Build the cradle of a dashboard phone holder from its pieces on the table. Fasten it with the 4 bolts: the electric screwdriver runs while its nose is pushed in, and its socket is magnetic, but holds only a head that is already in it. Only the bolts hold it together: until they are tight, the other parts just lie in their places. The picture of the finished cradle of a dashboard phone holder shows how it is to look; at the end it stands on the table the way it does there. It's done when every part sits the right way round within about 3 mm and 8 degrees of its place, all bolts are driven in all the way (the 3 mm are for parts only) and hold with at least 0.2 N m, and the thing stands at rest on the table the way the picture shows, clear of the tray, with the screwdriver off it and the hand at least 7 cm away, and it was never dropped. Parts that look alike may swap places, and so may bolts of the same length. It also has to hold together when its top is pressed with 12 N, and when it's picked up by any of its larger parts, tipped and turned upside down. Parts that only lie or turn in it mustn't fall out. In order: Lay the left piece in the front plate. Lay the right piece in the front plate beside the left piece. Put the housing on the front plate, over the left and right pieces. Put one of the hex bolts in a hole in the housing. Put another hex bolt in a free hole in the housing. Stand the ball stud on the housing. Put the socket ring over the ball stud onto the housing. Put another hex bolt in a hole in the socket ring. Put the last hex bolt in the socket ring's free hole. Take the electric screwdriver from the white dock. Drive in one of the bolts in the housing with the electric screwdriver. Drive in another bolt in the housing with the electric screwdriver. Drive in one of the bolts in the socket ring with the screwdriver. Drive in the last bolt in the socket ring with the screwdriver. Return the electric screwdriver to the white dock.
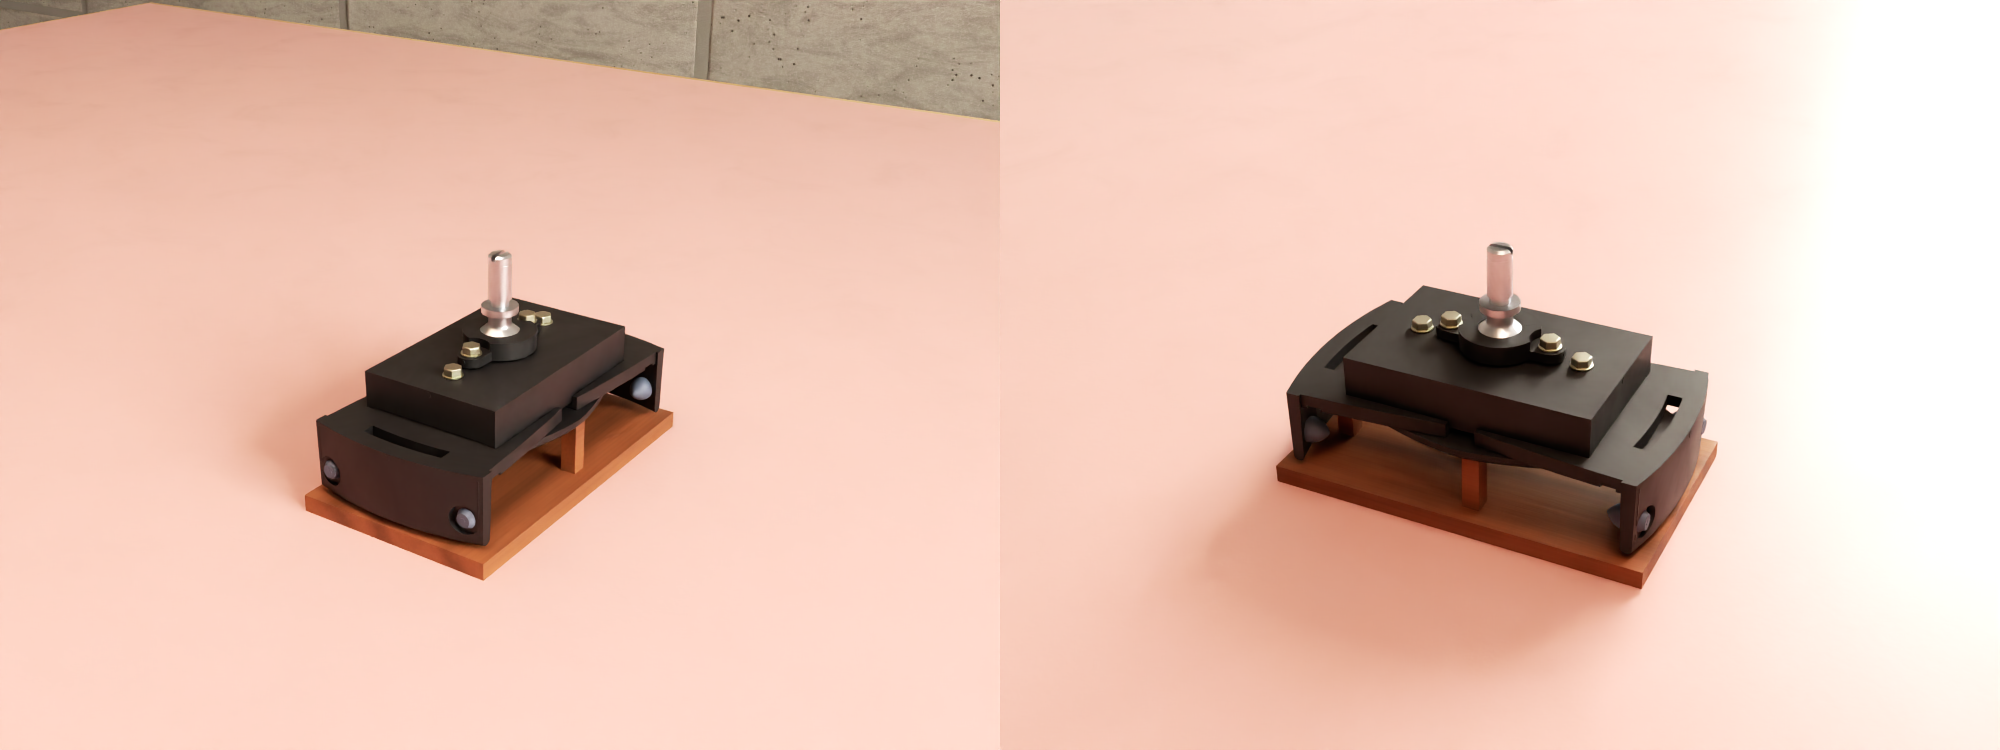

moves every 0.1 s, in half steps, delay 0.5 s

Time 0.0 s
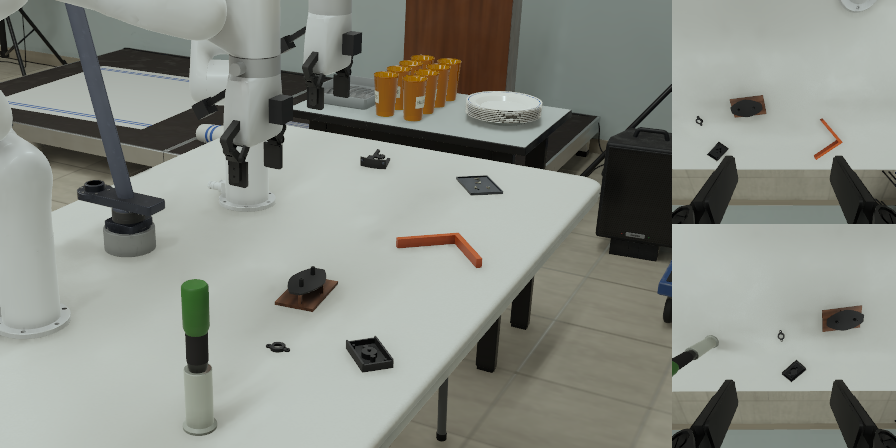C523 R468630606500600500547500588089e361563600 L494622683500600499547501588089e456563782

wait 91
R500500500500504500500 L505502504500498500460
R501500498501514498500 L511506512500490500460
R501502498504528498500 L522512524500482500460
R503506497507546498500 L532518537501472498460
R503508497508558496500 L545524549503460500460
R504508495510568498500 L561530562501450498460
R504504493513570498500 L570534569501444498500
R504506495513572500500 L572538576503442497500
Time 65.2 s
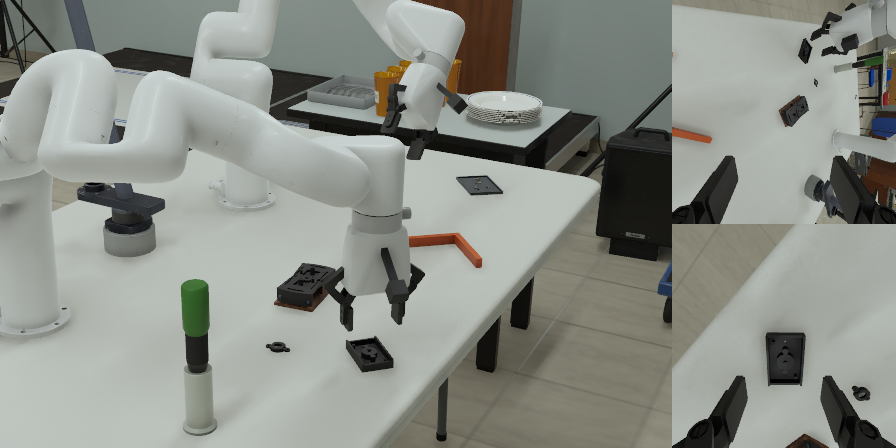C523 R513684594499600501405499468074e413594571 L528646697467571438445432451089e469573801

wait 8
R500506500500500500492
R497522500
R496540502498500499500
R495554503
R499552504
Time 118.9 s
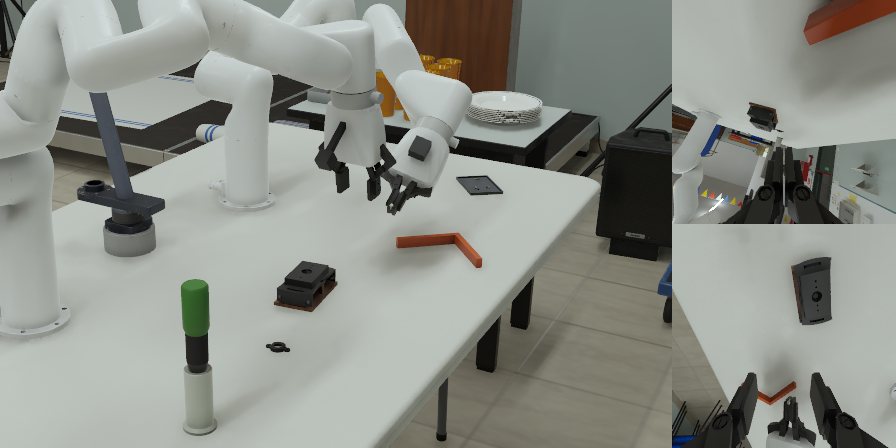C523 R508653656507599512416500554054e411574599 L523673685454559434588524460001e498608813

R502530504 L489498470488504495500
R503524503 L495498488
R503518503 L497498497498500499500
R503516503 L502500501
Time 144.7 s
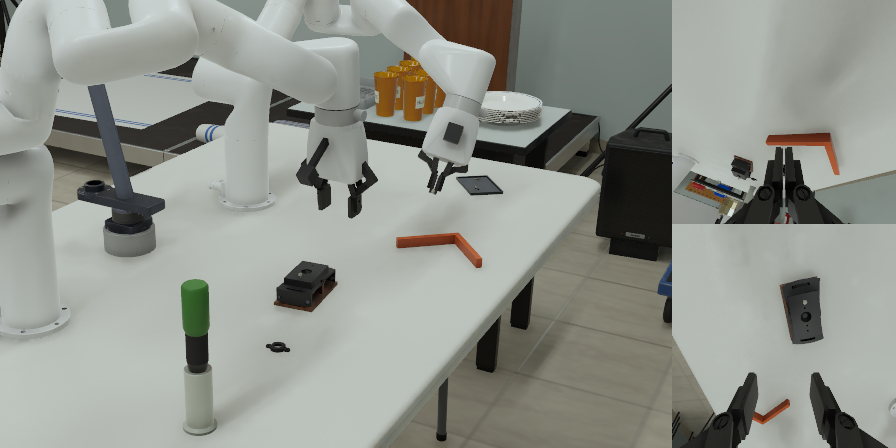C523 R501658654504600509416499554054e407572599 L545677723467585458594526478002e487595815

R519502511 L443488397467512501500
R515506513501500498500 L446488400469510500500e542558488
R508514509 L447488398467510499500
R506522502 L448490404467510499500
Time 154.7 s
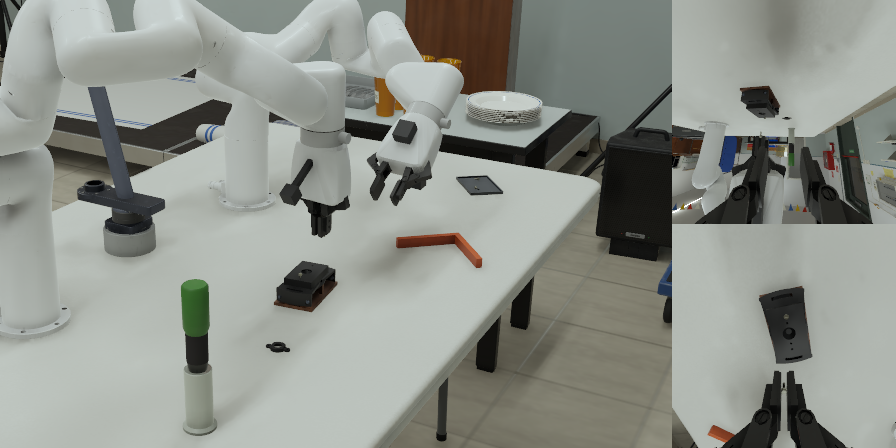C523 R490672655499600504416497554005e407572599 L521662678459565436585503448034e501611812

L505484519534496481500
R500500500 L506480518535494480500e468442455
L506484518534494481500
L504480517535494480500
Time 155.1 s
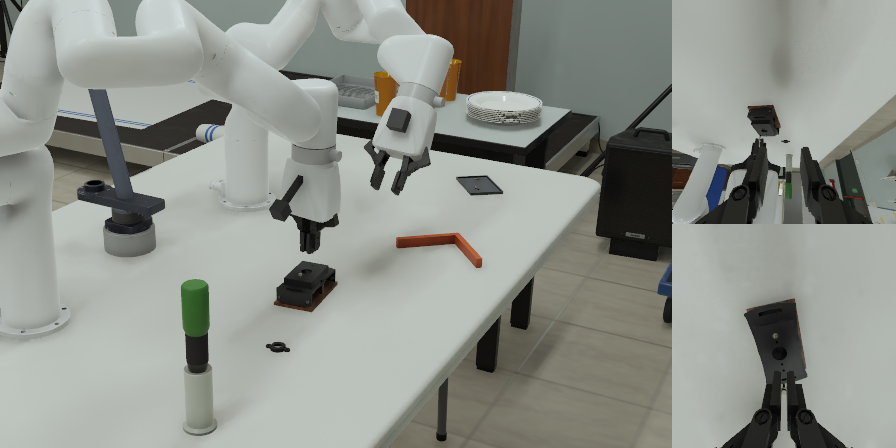C523 R487678653497600503416496554005e408573598 L521659682470583453588505452034e495594806

L505484519535494480500
L504484517530496480500
L504490514523496485500e479476466
L504492508515498492500
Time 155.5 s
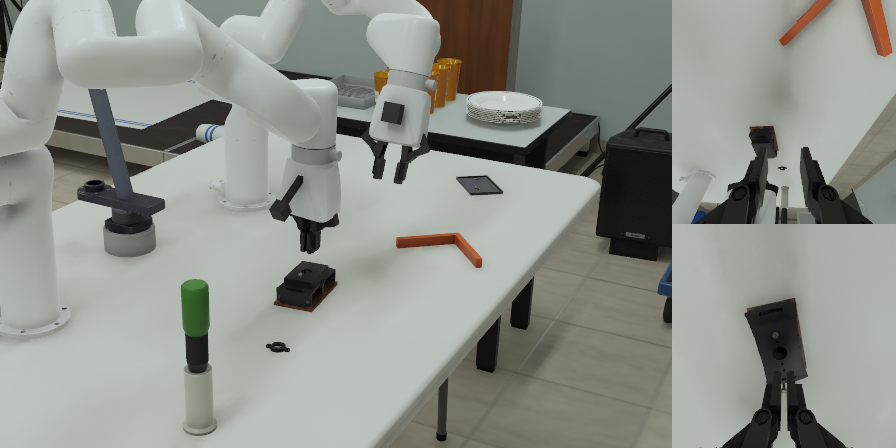C523 R487678654498600503416497554005e408573598 L522655686485596477590504457034e487579796

hold
hold
hold
hold
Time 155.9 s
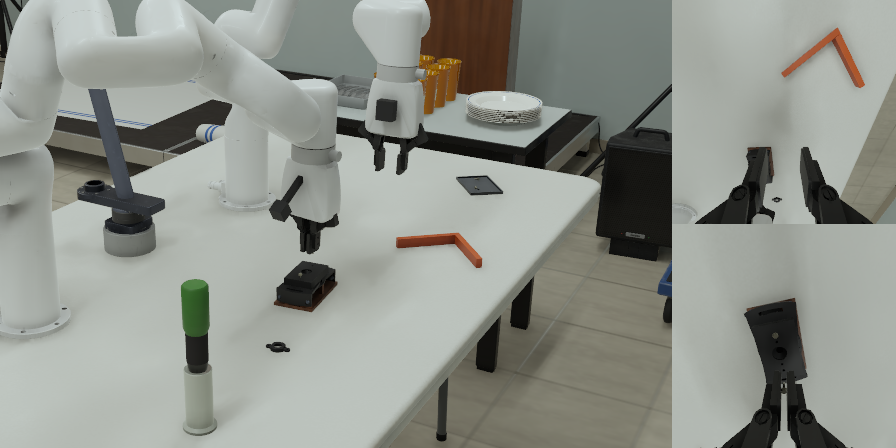C523 R487678654498600503416497554005e408573598 L523653689497600496592501460034e481572788

hold
hold
hold
hold
hold
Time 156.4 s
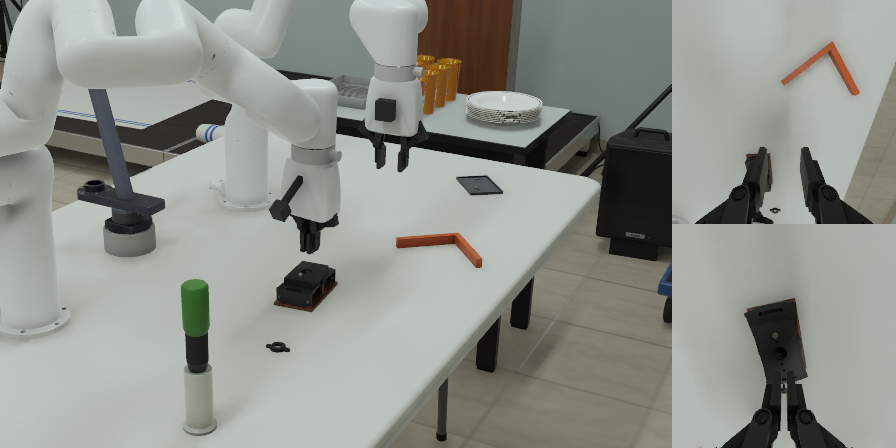C523 R487678654498600503416497554005e408573598 L523652690499600500592501461034e480570785

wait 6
R500502500
R500512500
R499524502
R499530502
R499526502
hold
hold
hold
R500502500
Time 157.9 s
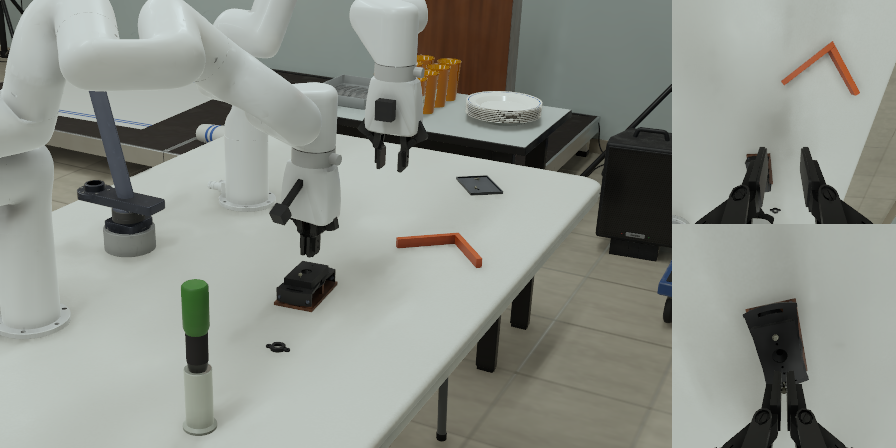C523 R487680653497600503416496554005e409573598 L523652690499600500592501461034e480570785

hold
hold
R502500501
R502502501
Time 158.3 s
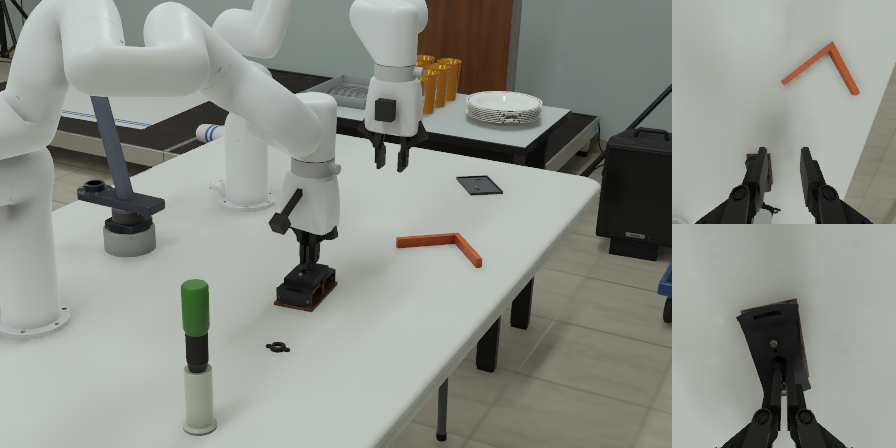C523 R487684654498600503416497554005e411575598 L523652690499600500592501461034e480570785

hold
R500500500
hold
hold
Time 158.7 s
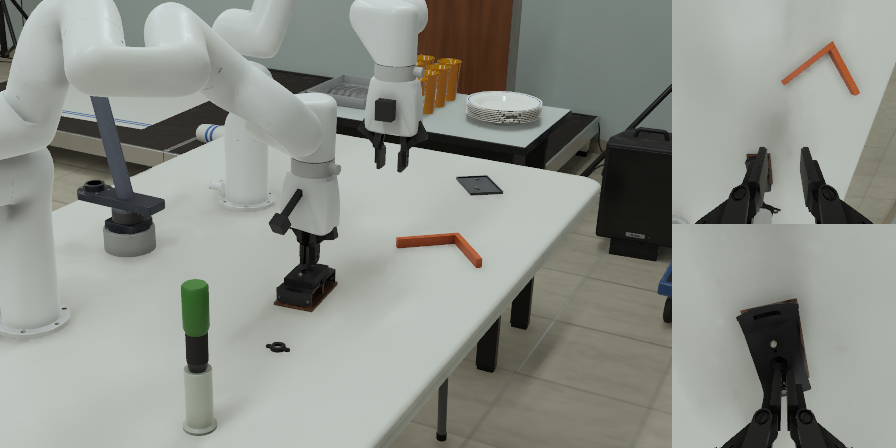C523 R487684654498600503416497554005e411575598 L523652690499600500592501461034e480570785

hold
hold
hold
hold
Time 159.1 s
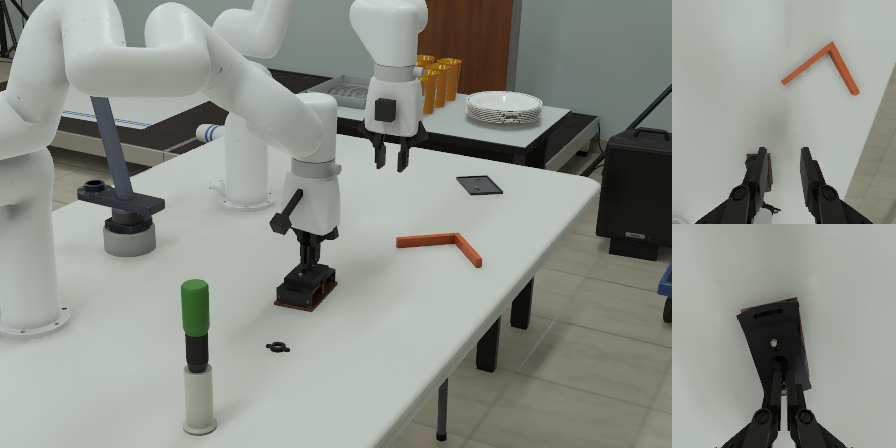C523 R487684654498600503416497554005e411575598 L523652690499600500592501461034e480570785

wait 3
R498502499
R500504500
hold
R500502503
R499502502
hold
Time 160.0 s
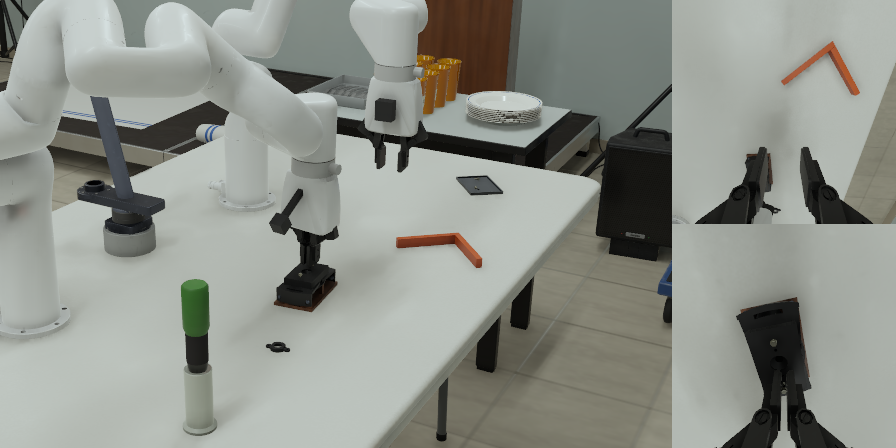C523 R487684654498600503416497554005e411575598 L523652690499600500592501461034e480570785

R498502499
R500502497
R500502497
R500502497
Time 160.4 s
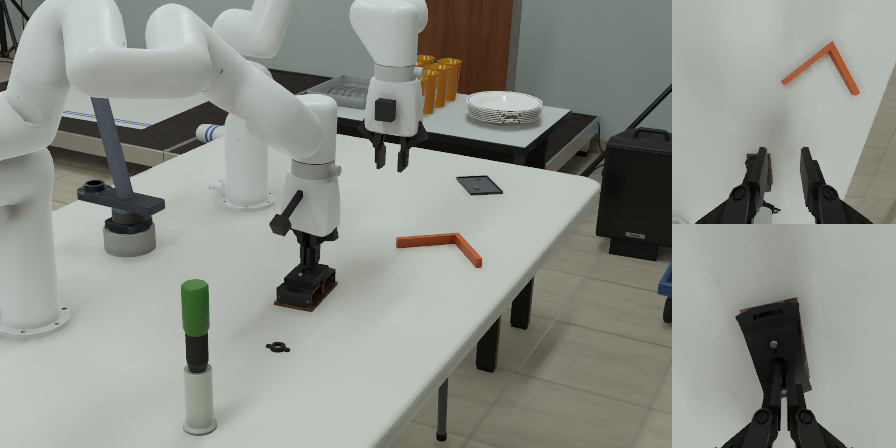C523 R487685654498600503416497554005e412575598 L523652690499600500592501461034e480570785

R501502498
R503502500
hold
R500504503
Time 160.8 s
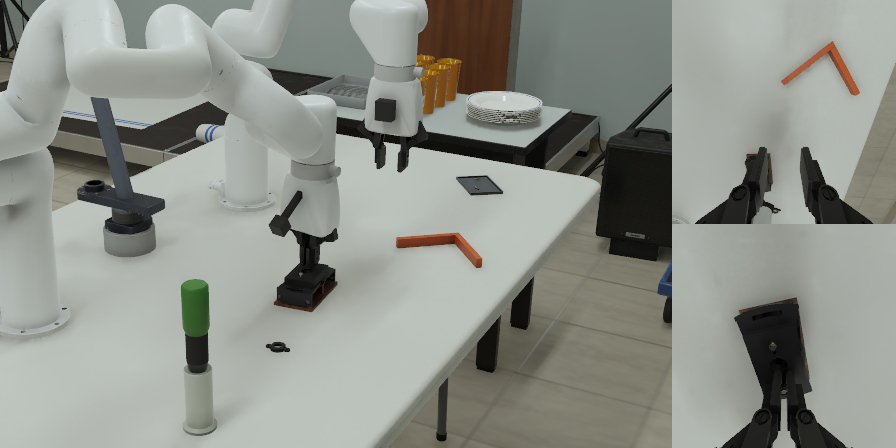C523 R487685654498600503416497554005e412575598 L523652690499600500592501461034e480570785

R500502503
R499502502
R497502500
hold
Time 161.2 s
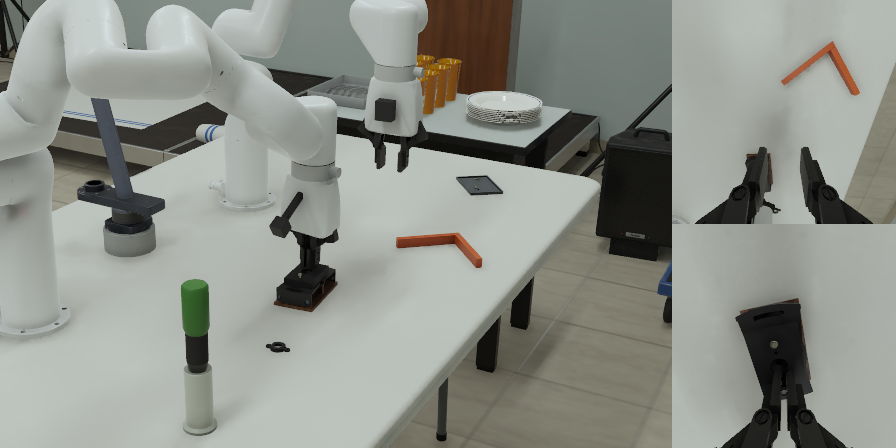C523 R487685654498600503416497554005e412575598 L523652690499600500592501461034e480570785

R498502499
hold
hold
hold
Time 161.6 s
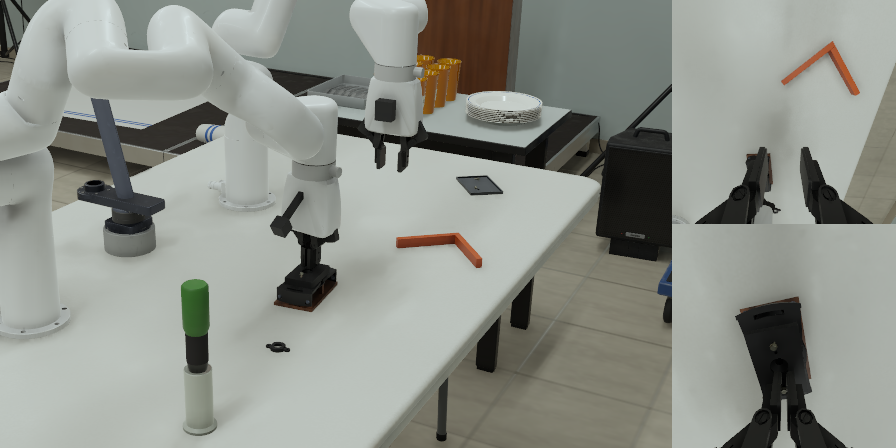C523 R487685654498600503416497554005e412575598 L523652690499600500592501461034e480570785

hold
hold
Re507512480
hold
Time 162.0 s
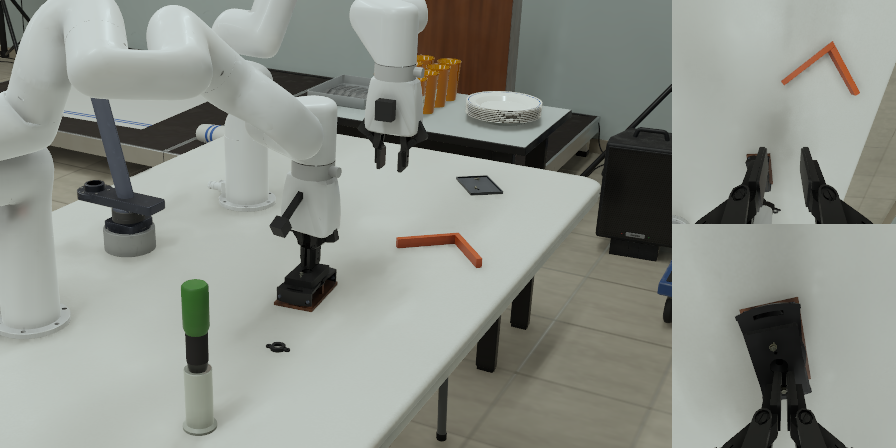C523 R487685654498600503416497554005e412575598 L523652690499600500592501461034e480570785

hold
hold
R500500500
hold
hold
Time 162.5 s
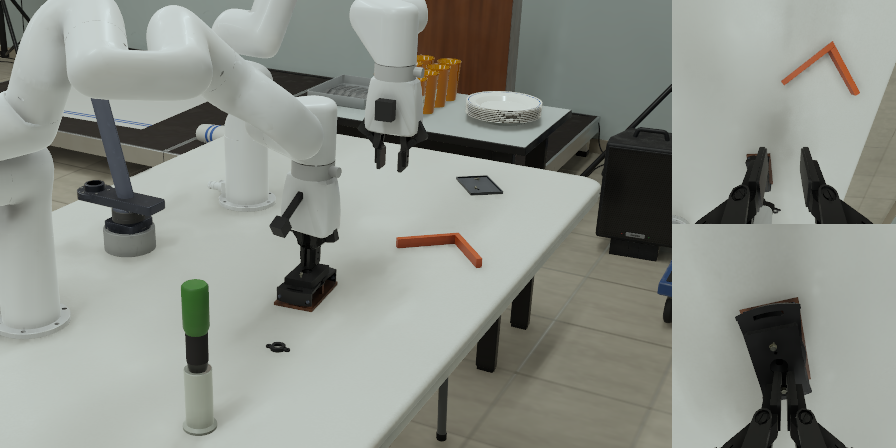C523 R487685654498600503416497554005e412576596 L523652690499600500592501461034e480570785

hold
hold
hold
hold
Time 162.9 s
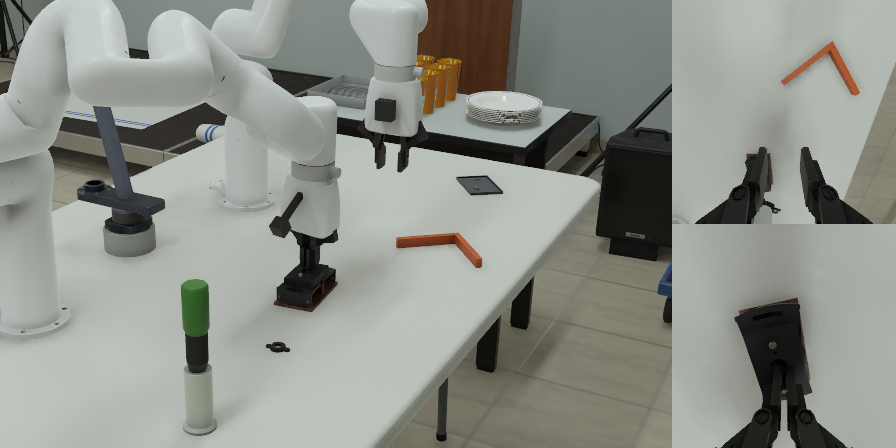C523 R487685654498600503416496554005e413577595 L523652690499600500592501461034e480570785

hold
hold
hold
hold
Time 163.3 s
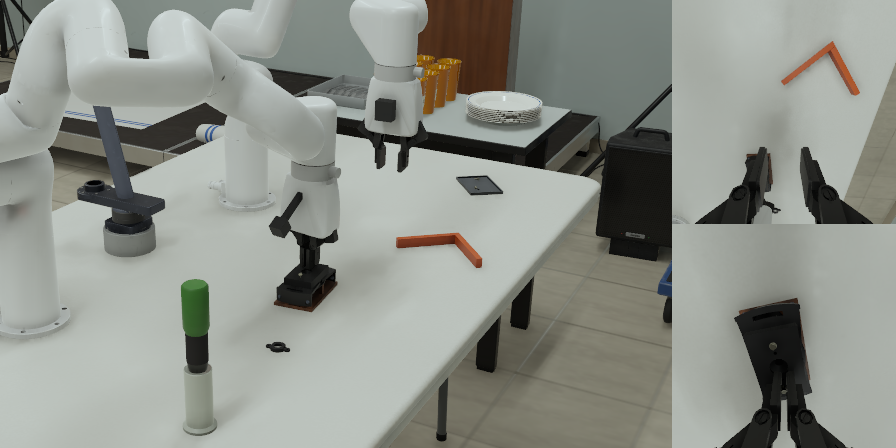C523 R487685654498600503416497554005e413577595 L523652690499600500592501461034e480570785

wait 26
R500500500500500500514
R500500500500500500507
hold
hold
hold
R500488500
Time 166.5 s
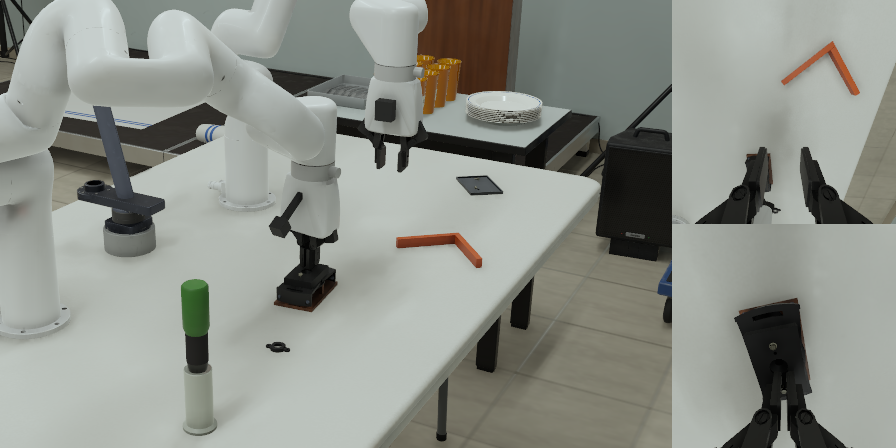C523 R487685654498600503416497554006e413577595 L523652690499600500592501461034e480570785

R500472500500500500529
R496456492500498500500
R486448480500496500500
R466462453498492499500
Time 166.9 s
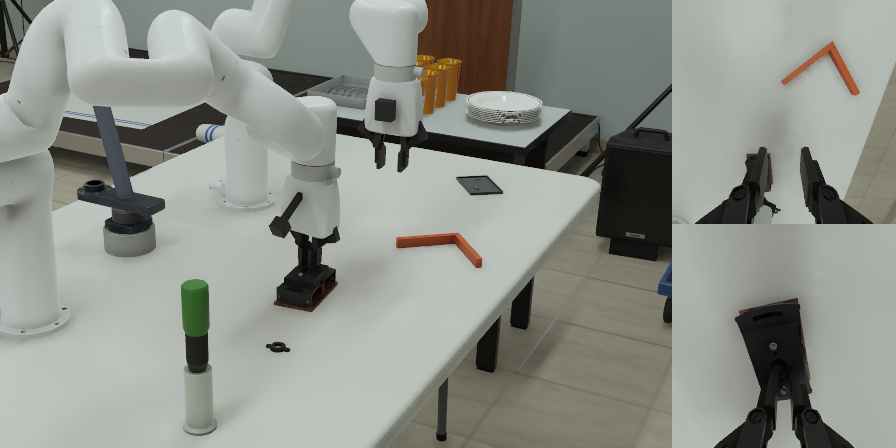C523 R487685654498600503416497554013e413577595 L523652690499600500592501461034e480570785

R444484430497486497500
R430506410496482499500e412474478
R428510408497482500500
R426508404497482500500e413500448
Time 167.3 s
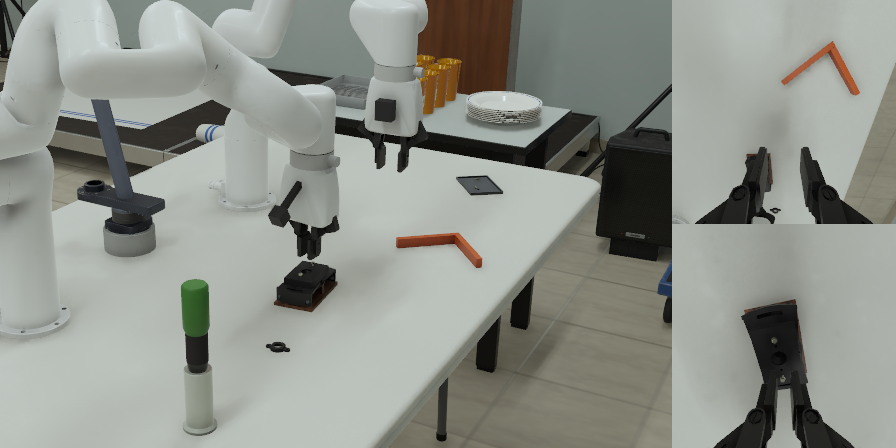C523 R486678652498600503415497553021e407573595 L523652690499600500592501461034e480570785

R426506404496482499500e408514436
R426506404496482499500
R430504410496480499500e403532442
R433504409494482500500
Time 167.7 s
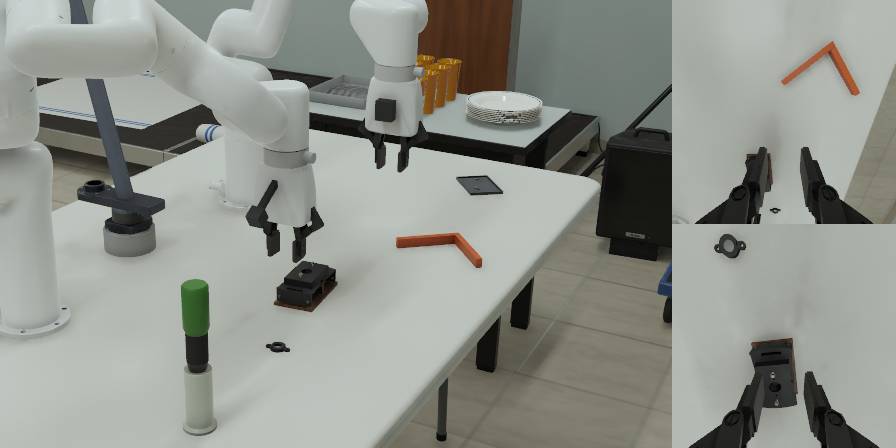C523 R474676636500600500410500544042e390567591 L523652690499600500592501461034e480570785

R434504408494482500500e394542461
R431504405494482500500
R429506404496482499500e383554487
R428506405494482500500
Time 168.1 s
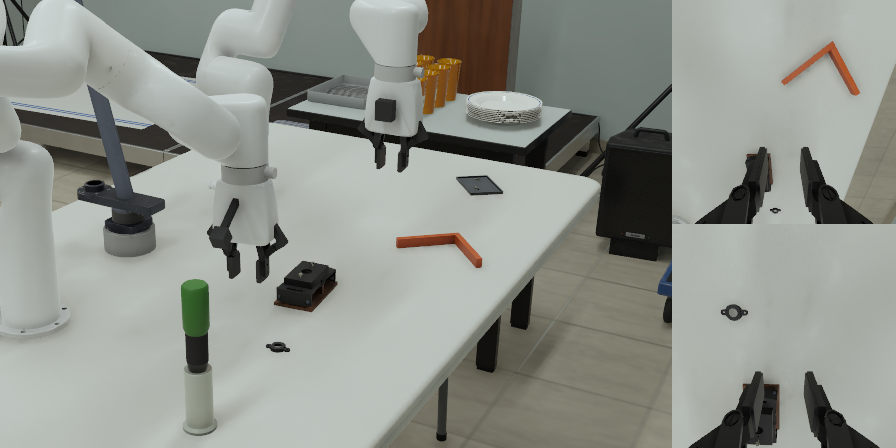C523 R461677619502600498406502533042e375570582 L523652690499600500592501461034e480570785

R428506405494482500500e385556521
R428504408494482500500
R427504407494482500500e396558549
R427504413494482500500
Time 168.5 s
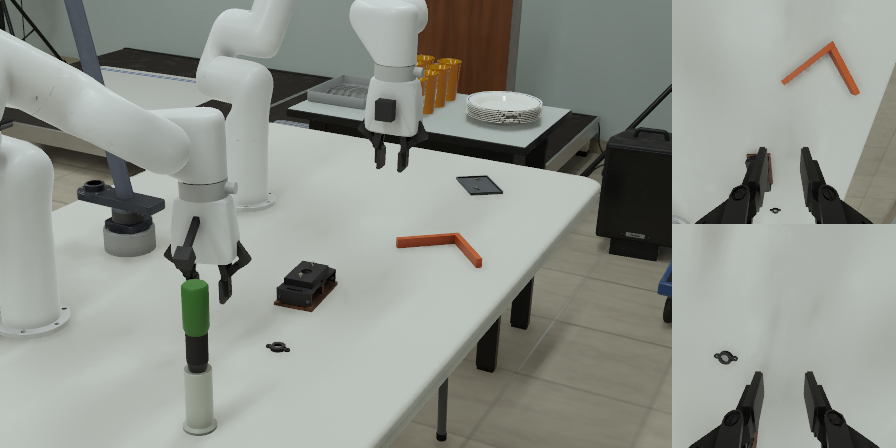C523 R445678598504600495402505519042e347581573 L523652690499600500592501461034e480570785

R426504414494482500500e418554567
R422504416493482499500
R415508418493482499500e435552584
R412510421494482500500
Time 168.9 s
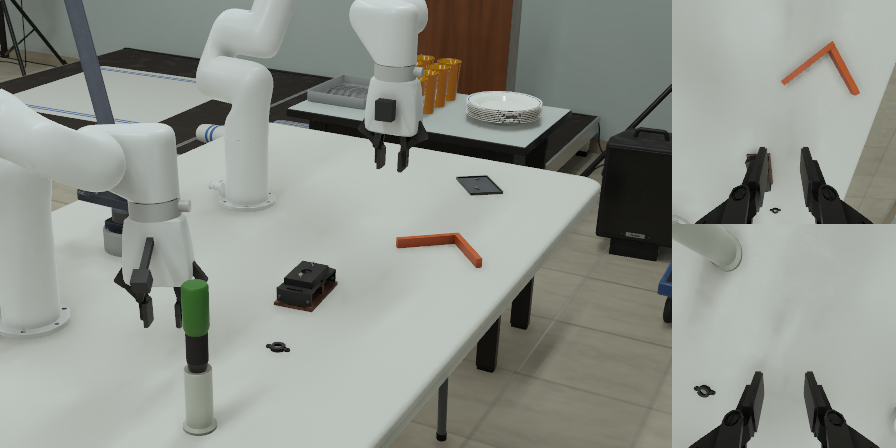C523 R431679578505600492400506505042e324593580 L523652690499600500592501461034e480570785

R409510421494482500500e459544583
R409506421494482500500
R411504422494482500500e479534566
R409502421494484500500
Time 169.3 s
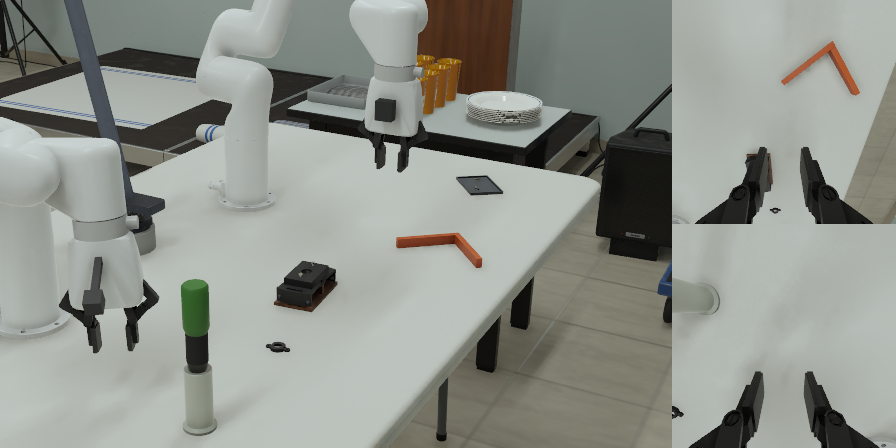C523 R415680561507599489401506492042e309603595 L523652690499600500592501461034e480570785

R413504424494484500500e489528541
R416506426492482501500
R411508422492482501500e492524522
R411506425493482502500
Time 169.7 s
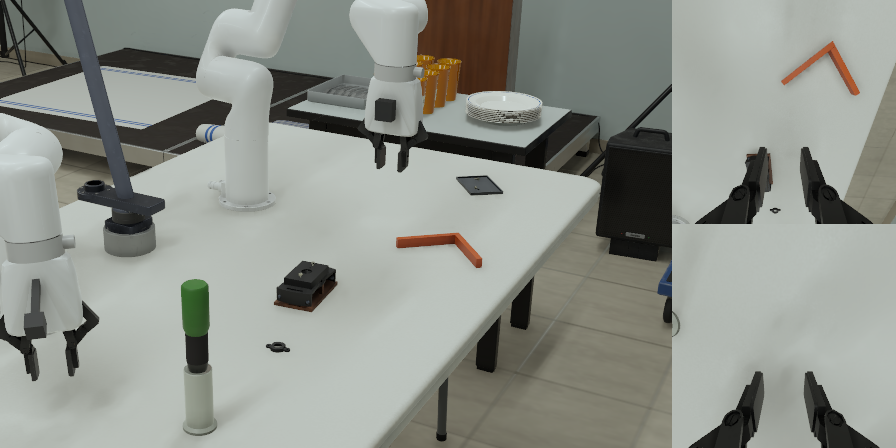C523 R396682545509599487402506479042e302611611 L523652690499600500592501461034e480570785

R410504427494484500500e495520506
R410500424494484500500
R411500422493482502500e496522489
R420500427493482502500
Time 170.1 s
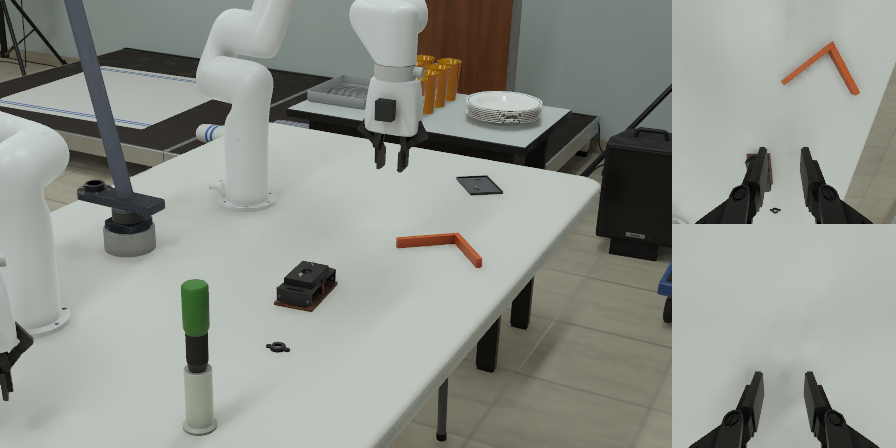C523 R378683529511598483406505466042e300616618 L523652690499600500592501461034e480570785

R426504435494486500500
R444504448494490500500
R463504463496492502500
R481502482
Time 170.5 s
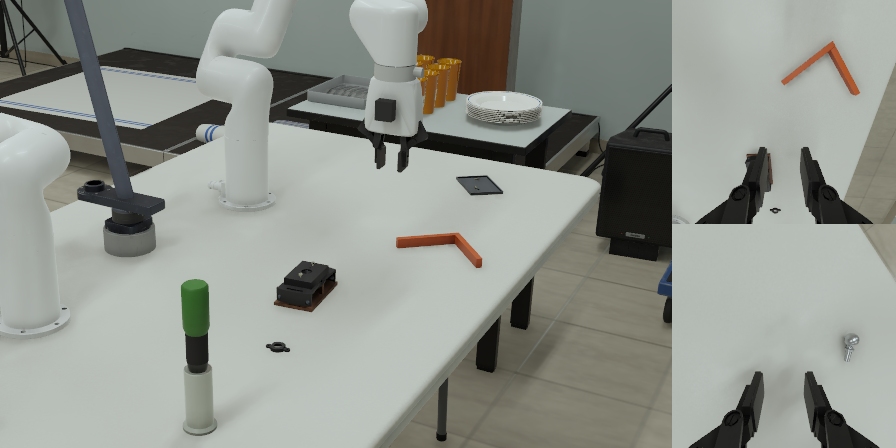C523 R360683514512597481411502455042e299620617 L523652690499600500592501461034e480570785

hold
R500500500
hold
hold
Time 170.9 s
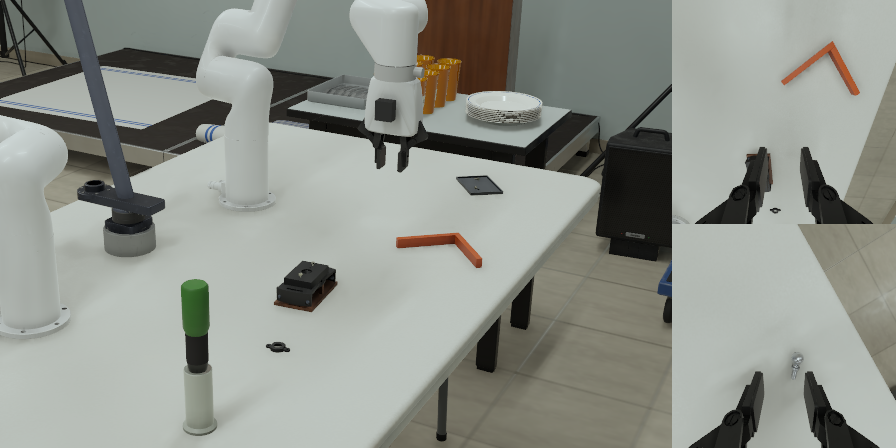C523 R348684503514597479415501447042e299622614 L523652690499600500592501461034e480570785

hold
hold
hold
hold
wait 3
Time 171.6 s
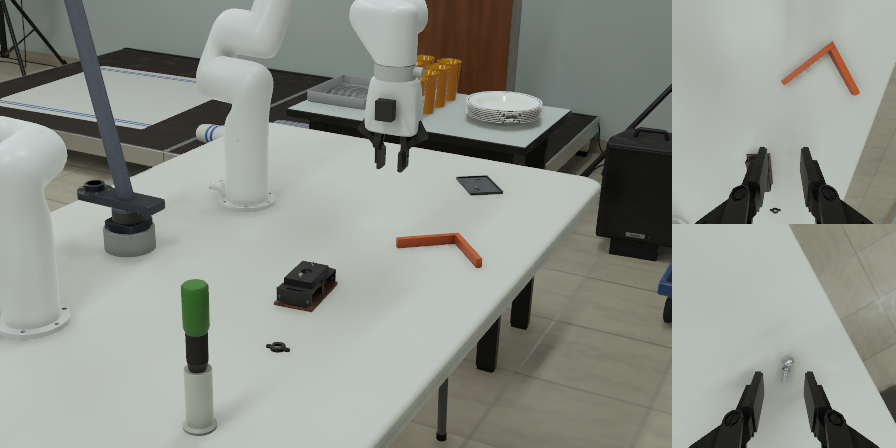C523 R347684502513597479415500447042e299622613 L523652690499600500592501461034e480570785

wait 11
R500500500500500500493
R500506497500502500500e498510499
R501514493500506500500
R502526488500512500500
R501534483498518499500
R501542483500516500500
R503542484500510500500
R503532490
R501526496
